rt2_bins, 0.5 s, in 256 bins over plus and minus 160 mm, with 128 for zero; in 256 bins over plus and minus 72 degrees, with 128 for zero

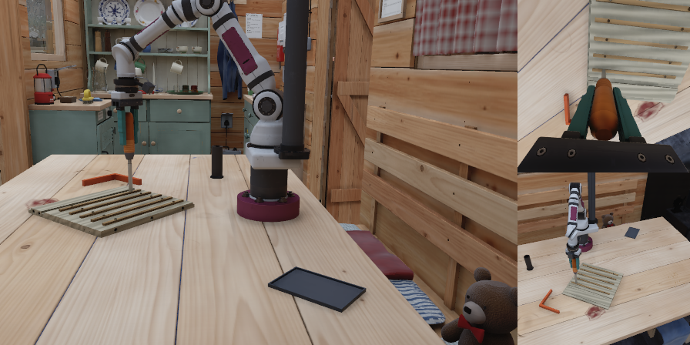R 385 -154 933, 0 0 -100, 67 74 0, 30. Camera 188 1221 1149, -13 -97 -22, -99 12 2

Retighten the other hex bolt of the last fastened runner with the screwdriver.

0 127 128 127 128 128 128 253
